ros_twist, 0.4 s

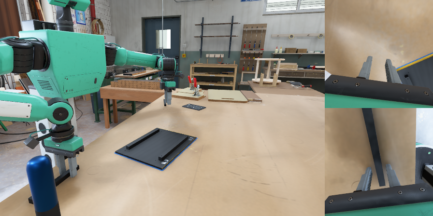R 392 -331 16, 0 0 -100, -99 -13 0, 34. L 464 291 121, 0 0 -100, 71 -70 0, 32. Base. Camera 913 -687 391, -43 86 -28, 90 44 0

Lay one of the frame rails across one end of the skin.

right_twist: {linear: {x: -0.001, y: 0.000, z: 0.000}, angular: {x: 0.00, y: 0.00, z: 0.00}}
right_gripper: {position: 0.000}
left_twist: {linear: {x: 0.000, y: 0.000, z: 0.000}, angular: {x: 0.00, y: 0.00, z: 0.00}}
left_gripper: {position: 0.032}
cmd_vel: {linear: {x: 0.000, y: 0.000}, angular: {z: 0.000}}
